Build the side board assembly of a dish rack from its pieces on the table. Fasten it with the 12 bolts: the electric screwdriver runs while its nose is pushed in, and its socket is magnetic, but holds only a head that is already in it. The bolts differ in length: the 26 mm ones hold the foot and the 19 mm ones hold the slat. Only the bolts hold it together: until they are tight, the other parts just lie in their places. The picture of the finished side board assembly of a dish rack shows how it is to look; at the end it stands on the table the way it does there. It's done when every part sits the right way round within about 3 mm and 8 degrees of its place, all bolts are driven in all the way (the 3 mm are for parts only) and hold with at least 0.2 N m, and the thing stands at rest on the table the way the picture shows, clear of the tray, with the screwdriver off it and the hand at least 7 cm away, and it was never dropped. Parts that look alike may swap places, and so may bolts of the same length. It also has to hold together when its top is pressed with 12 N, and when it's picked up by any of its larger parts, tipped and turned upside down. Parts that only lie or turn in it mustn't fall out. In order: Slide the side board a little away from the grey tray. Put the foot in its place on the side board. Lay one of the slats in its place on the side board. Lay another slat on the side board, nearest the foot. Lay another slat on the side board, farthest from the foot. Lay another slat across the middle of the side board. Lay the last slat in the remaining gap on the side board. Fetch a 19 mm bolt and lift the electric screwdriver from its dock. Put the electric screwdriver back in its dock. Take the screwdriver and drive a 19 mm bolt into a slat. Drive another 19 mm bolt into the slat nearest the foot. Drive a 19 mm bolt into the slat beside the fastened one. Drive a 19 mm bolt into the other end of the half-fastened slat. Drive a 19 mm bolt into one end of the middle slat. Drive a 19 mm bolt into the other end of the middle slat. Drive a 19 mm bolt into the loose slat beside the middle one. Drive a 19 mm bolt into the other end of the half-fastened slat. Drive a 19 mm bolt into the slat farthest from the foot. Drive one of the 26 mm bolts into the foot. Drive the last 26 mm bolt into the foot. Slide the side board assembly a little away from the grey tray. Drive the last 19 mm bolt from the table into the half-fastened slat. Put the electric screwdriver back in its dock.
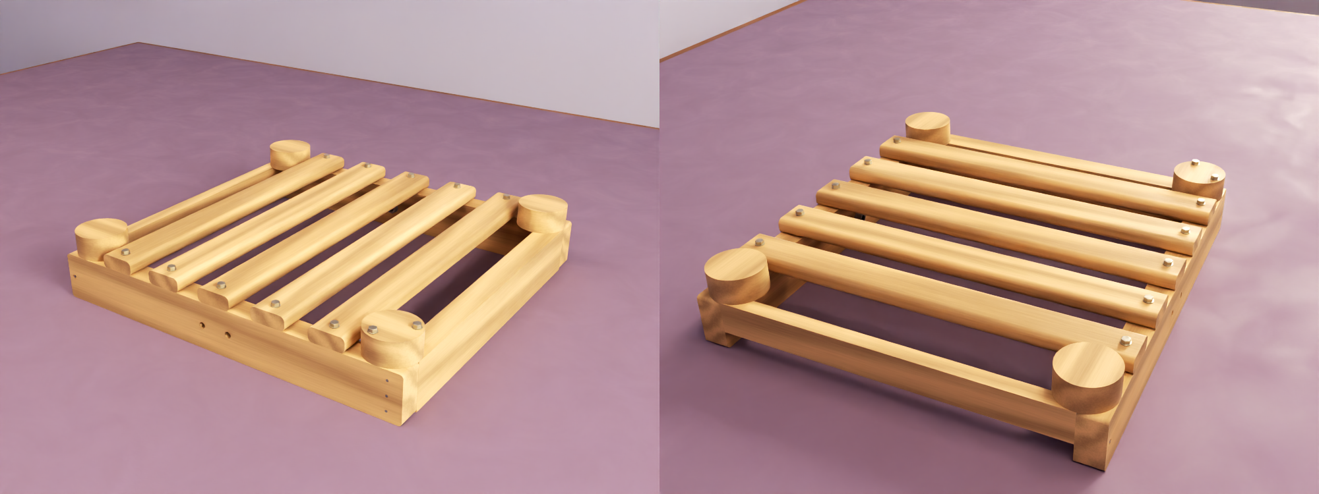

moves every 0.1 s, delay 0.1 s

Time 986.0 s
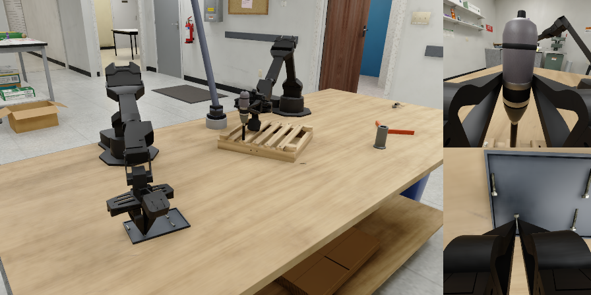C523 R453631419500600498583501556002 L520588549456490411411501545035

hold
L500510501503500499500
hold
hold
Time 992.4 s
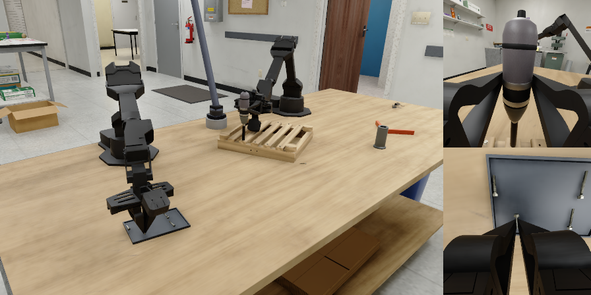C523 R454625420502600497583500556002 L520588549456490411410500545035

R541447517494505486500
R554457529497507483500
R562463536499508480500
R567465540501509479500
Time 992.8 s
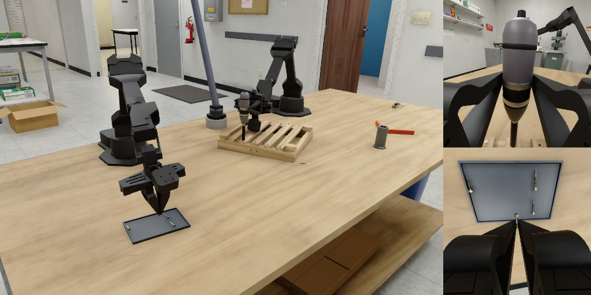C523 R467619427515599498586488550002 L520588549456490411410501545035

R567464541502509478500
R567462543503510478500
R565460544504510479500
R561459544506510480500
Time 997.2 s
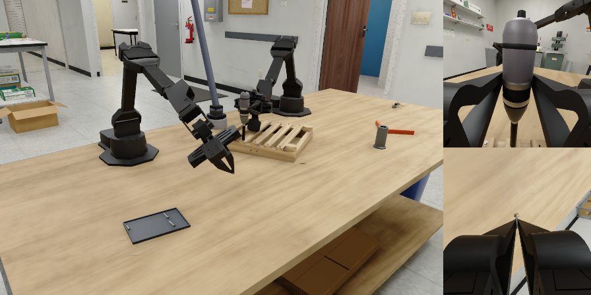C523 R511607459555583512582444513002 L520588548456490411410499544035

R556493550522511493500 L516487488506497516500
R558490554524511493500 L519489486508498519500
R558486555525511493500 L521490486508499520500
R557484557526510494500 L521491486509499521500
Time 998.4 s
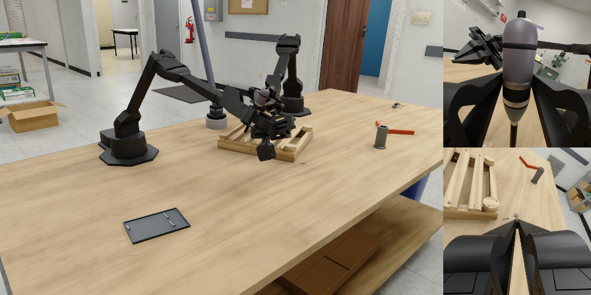C523 R559599512569548555572463442002 L534579542463492407415461537035

R548467560531499500500 L539398500488492496500
R547465558531498499500 L543395502488492495500
R544464554530497499500 L545393505488491494500
R538465550527496498500 L546393507488491494500
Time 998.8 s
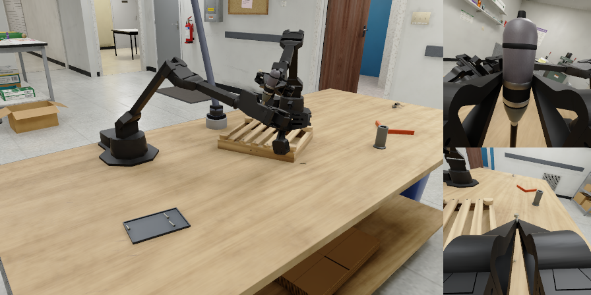C523 R574592529568528568573486433002 L545562540470492405410470531035

R530468541522496497500 L547394508488491493500
R521472531516496497500 L548395508489491493500
R513477520511497497500 L549401508489491493500
R507481511 L551412509489490492500
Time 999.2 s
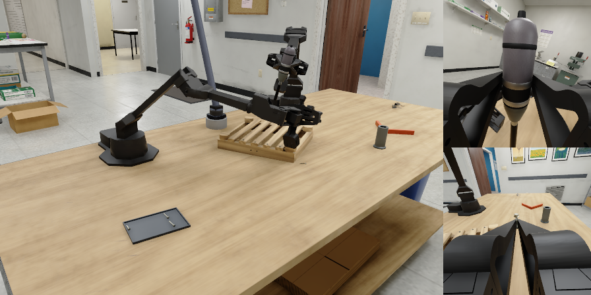C523 R582587540566513574575500434002 L558544539477492403405480524035

L553429509489490491500
L556451508489489490500
L556474505490489490500
L550498502493490490500
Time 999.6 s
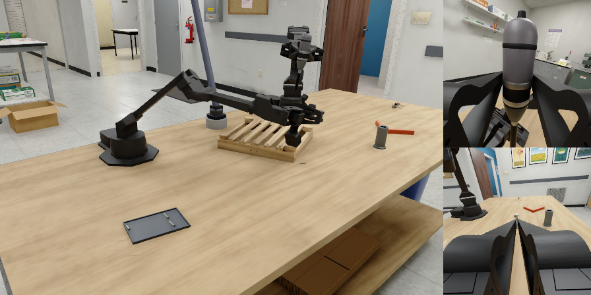C523 R583587541566512575575501434002 L573537538486491401401493515035

L540513501495492492500
L526516502496495495500
L515514501497497497500
L507509501
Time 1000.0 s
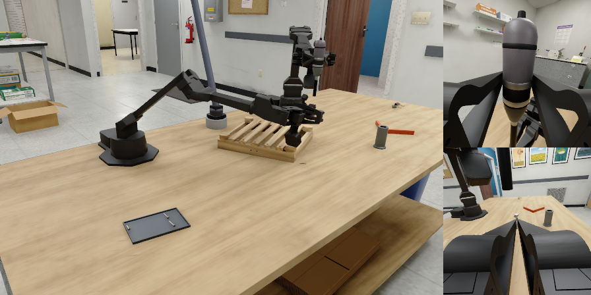C523 R583587541566511575575501434002 L583545538493490401400500508035

L503501502
L502495502
hold
hold
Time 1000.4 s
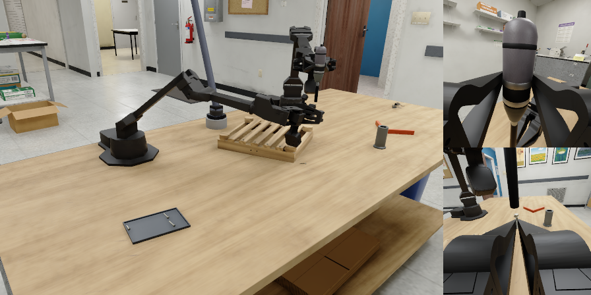C523 R583587541566511575575501434002 L583548537493490401400501507035

hold
hold
hold
hold
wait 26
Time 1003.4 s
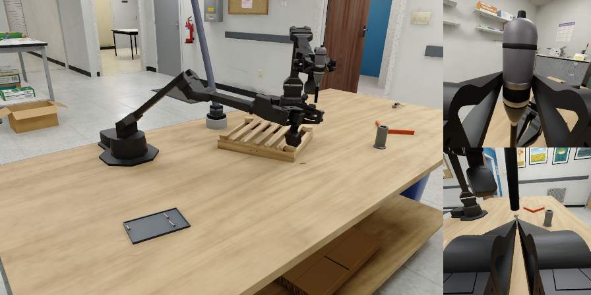C523 R583586541566511575575501434002 L583548537493491401400501507035

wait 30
R500485501500500497500 L501489502497500500500
R500481501500500496500 L501492501498500500500
R500479502 L501496499499500500500
L501499498
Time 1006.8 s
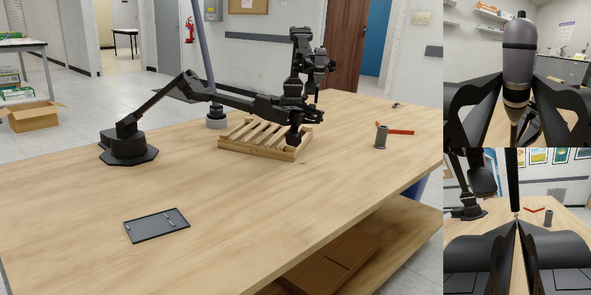C523 R583586541565511575575501434002 L583549537493491401400501507035

L501497498499500499500
L501494499498499498500
L501493499497499500500
L501492499497500503500
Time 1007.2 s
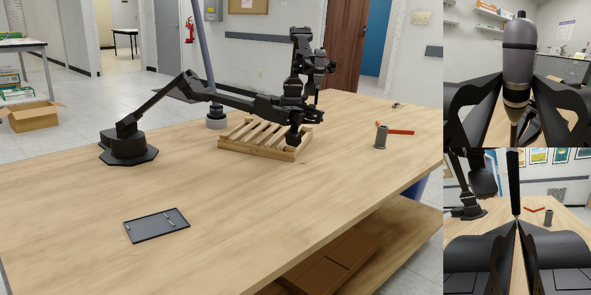C523 R583587541565512575575501434002 L583550537493491401400501507035

R500478501 L500492499497500502500
L500492500497500499500
L500491500497500499500
L500490500497500502500
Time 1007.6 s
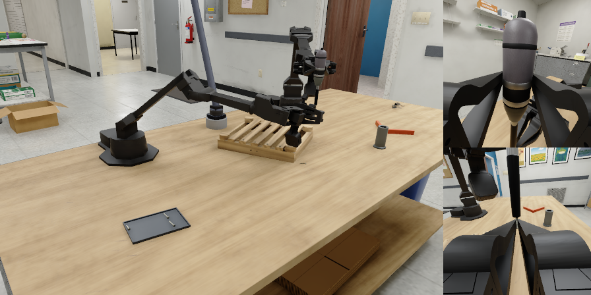C523 R583587540566512575575501434002 L583550537493491401400501507035

R499470503500500494500 L500491500498500502500
R497458504500500492500 L500492501498500500500
R497454504
R497453504
hold
hold
hold
hold
hold
hold
hold
hold
hold
hold
hold
L500493501
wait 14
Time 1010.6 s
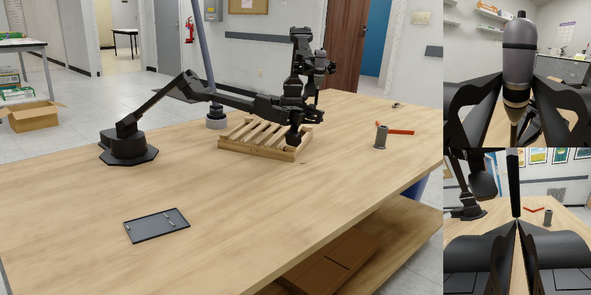C523 R583586540566512575575501434002 L583550537493491401400501507035

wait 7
R497454504500500491514
R497454504500500491510
L500492501
hold
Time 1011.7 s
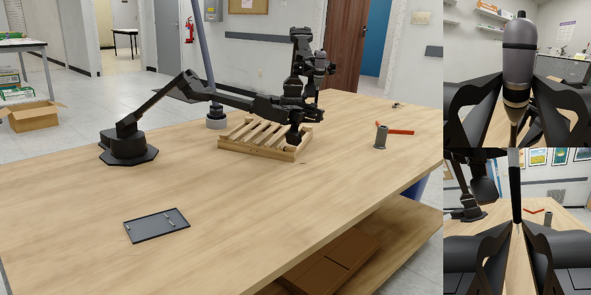C523 R583585541566510575575501434012 L583551536493491401400501507035

R495459501498500493496 L500488502
R493460498 L500484503496500500500
R489459493 L500476506494500500500
R482457486497500493500 L499465511492500500500
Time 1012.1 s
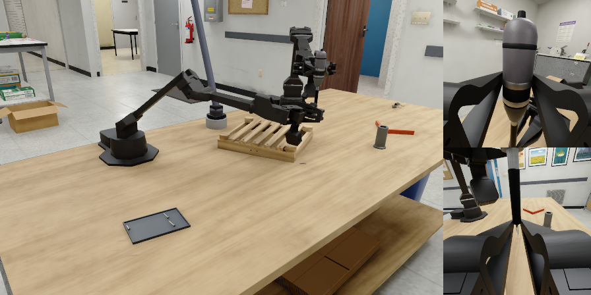C523 R582585541566510575575500434010 L583551536493491401400500507035

R475459476497501496503 L498458519491500500500
R468463465496502500500 L499455530490500499500
R462470453496506507500 L498457543489501499500
R457482453495508515500 L492464555489503501500
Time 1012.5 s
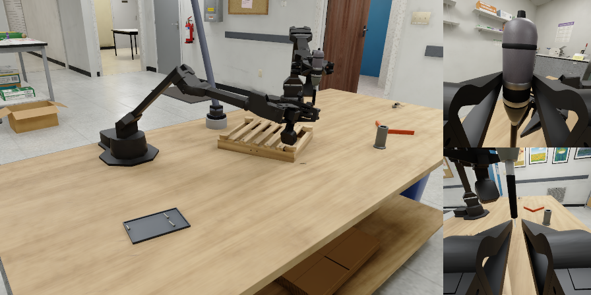C523 R575584532566515573574503433013 L582550540493489401400501507035

R454492454495510521500 L485477563490505502500
R452498450494512524500 L479488568491506502500
R451501446494514525500 L477494571492507502500
R449502444493516525500 L476497572492507501500
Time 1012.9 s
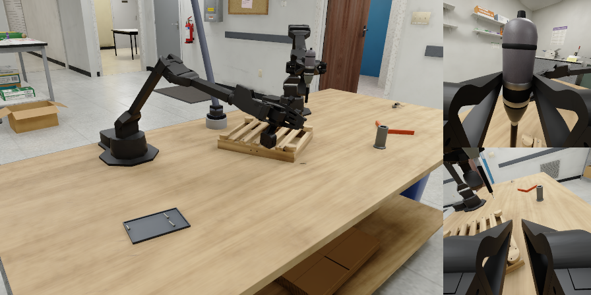C523 R561590517566537565562521425013 L577554558488487402401501512035

R449500445493516523500 L476498572493508502500
R448498446493517522500 L476500570493509502500
R448496446493517521500 L475501569493510502500
R447496447493517520500 L473502568493511502500
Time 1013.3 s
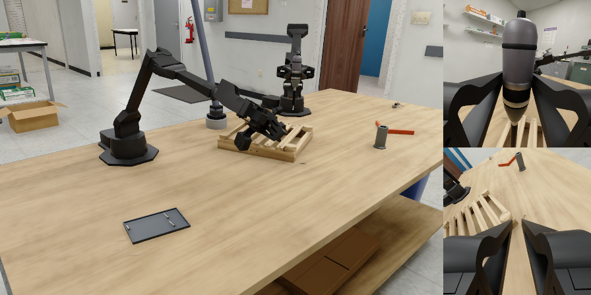C523 R545597501562559552540534415013 L569561577480486403402500520035

R445494447493517519500 L470504567494512502500
R444492448493517518500 L468506566495513502500
R443490449493518518500 L468508564495514502500
R443489449493518517500 L469508559496515502500
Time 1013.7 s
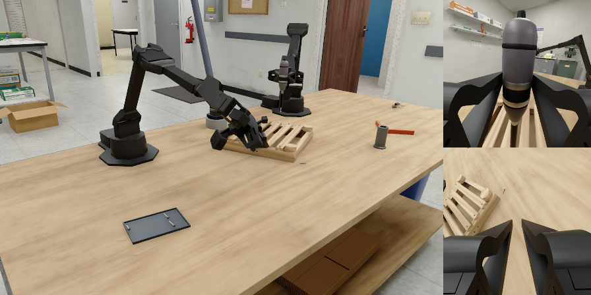C523 R529602484554575538514537408013 L560568596467485407406501533035

R443489449492518517500 L473511550496513502500
R442488449492519516500 L477517538498511502500
R442487449492520516500 L484519526498507502500
R441487450492520515500 L490520515499504501500
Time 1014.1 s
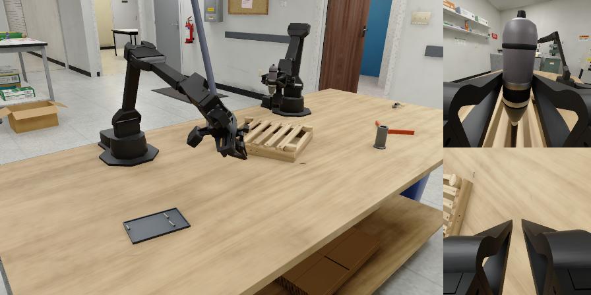C523 R511604469543587524488532406013 L552575609456484411410501544035

R441493452493520516500 L495517507
R441503454494520516500 L498511503499501501500
R441510456495520516500
R439514457495521516500
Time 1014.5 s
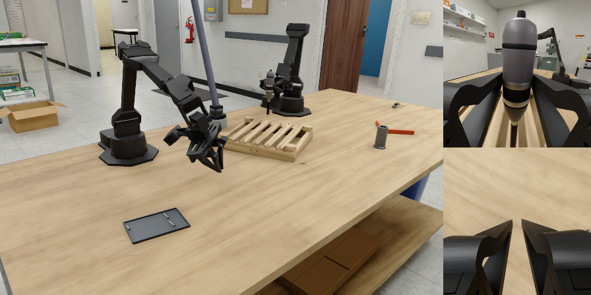C523 R493607455530595513462524411013 L551580610455485412411500545035

R436518458495522517500 L499498501
R434521459494522517500
R434521459494522517500
R435518459493521516500
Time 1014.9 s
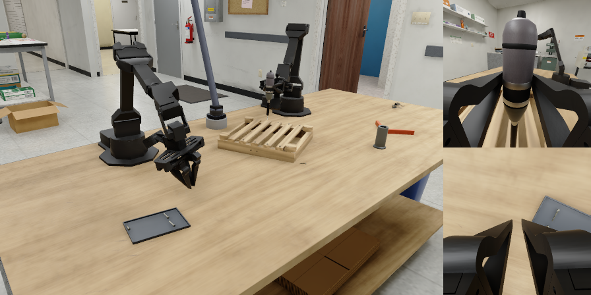C523 R474614443514599503439510421013 L551581610455485412411500545035

R435516460493521516500
R434513460492521516500
R438511463492519515500
R444510465492517513500
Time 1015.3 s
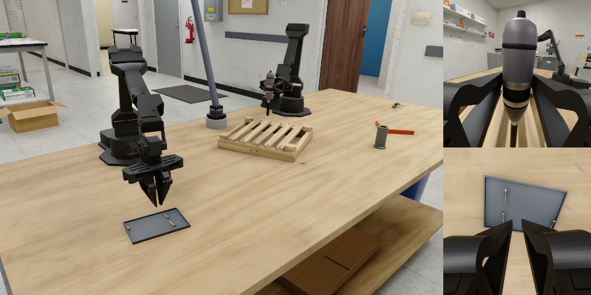C523 R454620432495600496422494437013 L551581610455485412411500545035

R456511472493513510500
R470513481495509506500
R483512488
R493509493
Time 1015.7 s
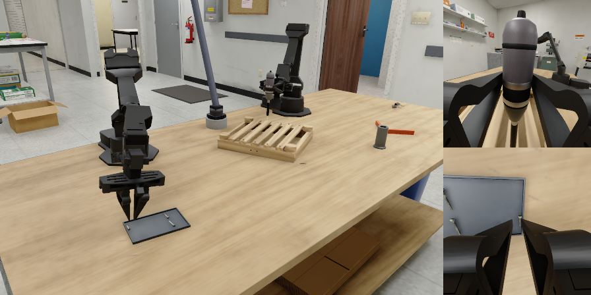C523 R442625426486599493417484447013 L551581610455485412411500545035

R497506496
hold
hold
hold
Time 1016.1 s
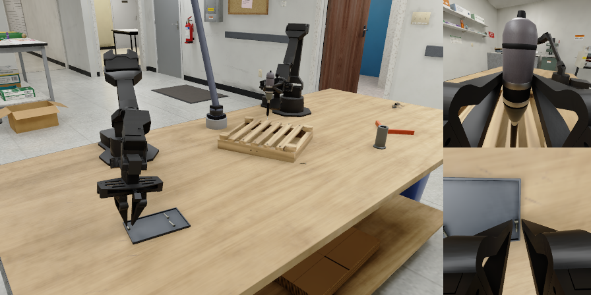C523 R442627425486599493416484448013 L551581610455485412411500545035

hold
hold
hold
hold
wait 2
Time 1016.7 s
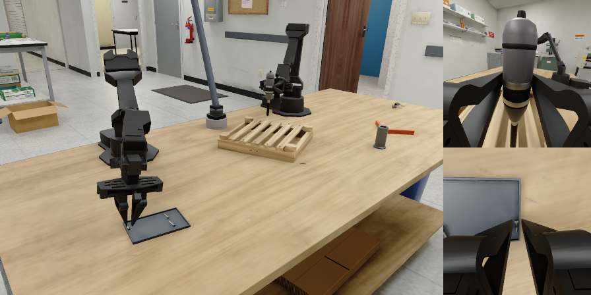C523 R442627425486599493416484448013 L551581610455485412411500545035

hold
hold
hold
hold
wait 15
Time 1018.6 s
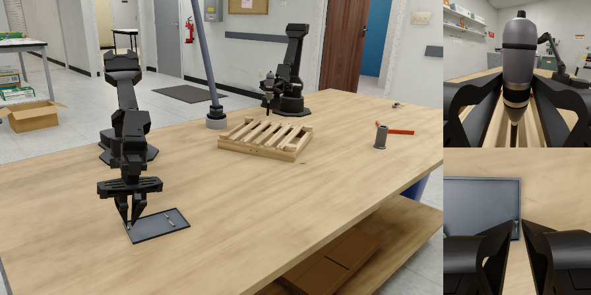C523 R442627426486599493416484448013 L551581610455485412411500545035

hold
hold
hold
hold
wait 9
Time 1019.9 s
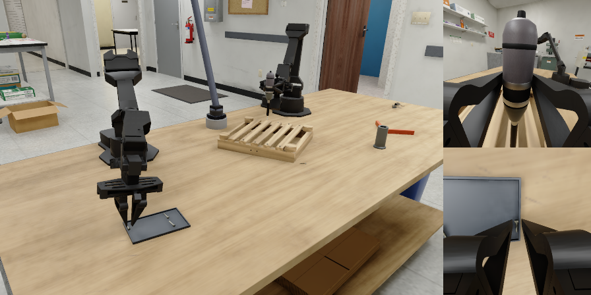C523 R442628426486599493416484448013 L551581610455485412411500545035

hold
hold
hold
hold
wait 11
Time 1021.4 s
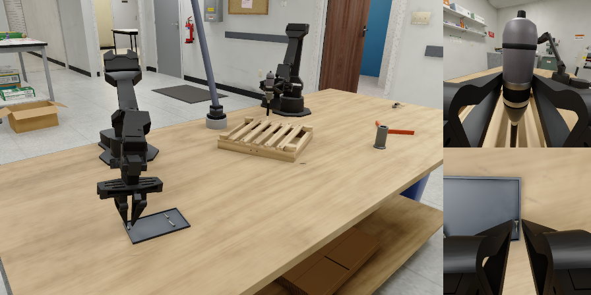C523 R442628426486599493416484448013 L551581610455485412411500545035

hold
hold
hold
hold
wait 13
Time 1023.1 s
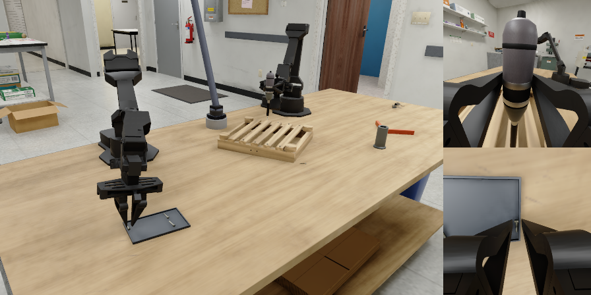C523 R442628426486599493416484448013 L551581610455485412411500545035

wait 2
R500499498499501500500 L500496499499500501500
R501504498500501500500 L501499498500499500500
R501506498 L501503497501499499500
R502505498 L501507497
R502502497 L500507497501499499500
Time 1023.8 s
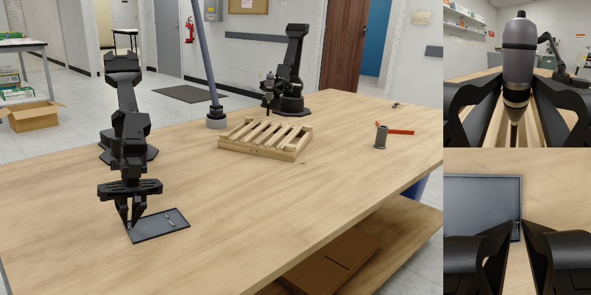C523 R442630426485599495416485448013 L551582610455487412411500545035

R502501497499500499500
R502501498499500500494
hold
R503501499500500499500
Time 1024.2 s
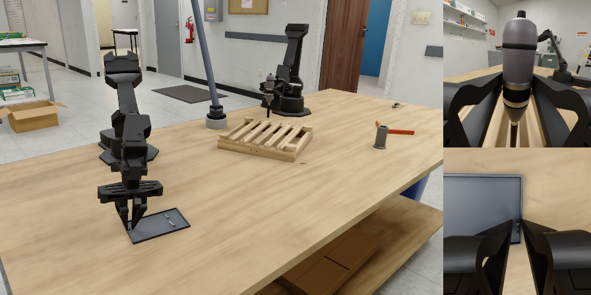C523 R441630426485599494416484448007 L551584609456488411410500544035

hold
hold
R502501499500500500497
hold
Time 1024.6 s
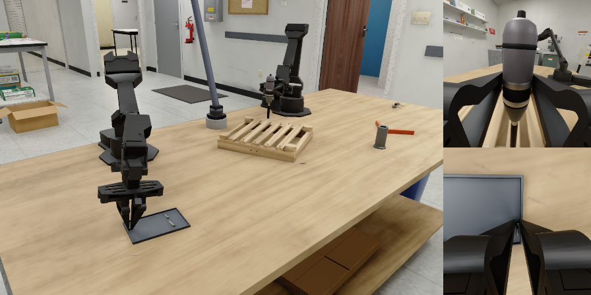C523 R442630426485599494416484448006 L551584609456489411410500544035

hold
R501501499500500500506
hold
hold
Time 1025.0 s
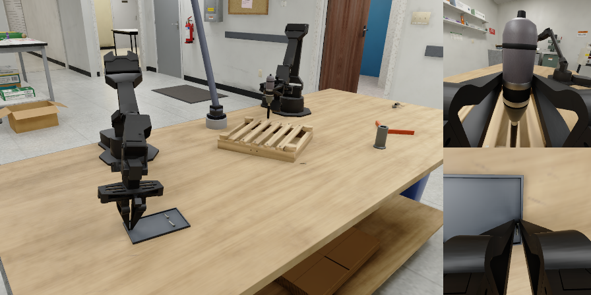C523 R442630426485599494416484448006 L551584609456489411410500544035

hold
hold
hold
hold
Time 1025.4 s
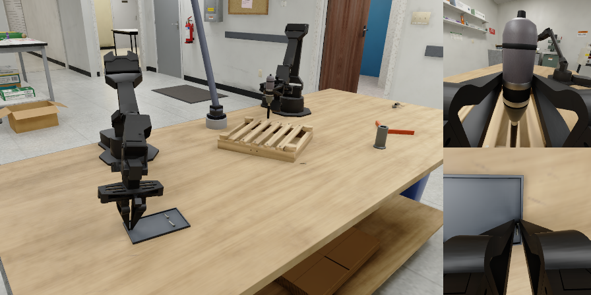C523 R442630426485599494416484448006 L551584609456489411410500544035

hold
hold
hold
hold
